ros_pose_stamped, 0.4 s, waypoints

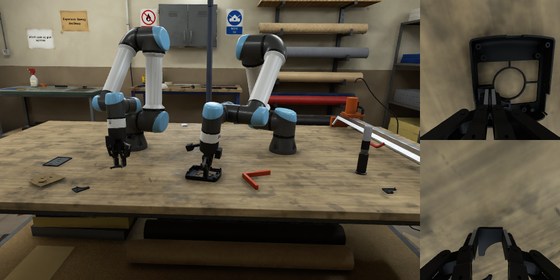R 428 -371 816, 14 5 -99, 46 88 11, 37. L 476 13 795, -13 -9 -99, -97 23 11, 1. Camera 1589 66 1260, -96 -3 -28, -4 100 1
right_pose: {position: {x: 0.4282, y: -0.3706, z: 0.8162}, orientation: {x: 0.239, y: 0.968, z: 0.042, w: 0.060}}
right_gripper: {position: 0.0371}
left_pose: {position: {x: 0.4764, y: 0.0128, z: 0.7946}, orientation: {x: 0.619, y: -0.781, z: -0.003, w: 0.081}}
left_gripper: {position: 0.0014}

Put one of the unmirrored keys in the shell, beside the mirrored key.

right_pose: {position: {x: 0.4287, y: -0.3707, z: 0.8165}, orientation: {x: 0.238, y: 0.969, z: 0.038, w: 0.058}}
right_gripper: {position: 0.0275}
left_pose: {position: {x: 0.4744, y: 0.0127, z: 0.7926}, orientation: {x: 0.621, y: -0.783, z: 0.000, w: 0.041}}
left_gripper: {position: 0.0005}
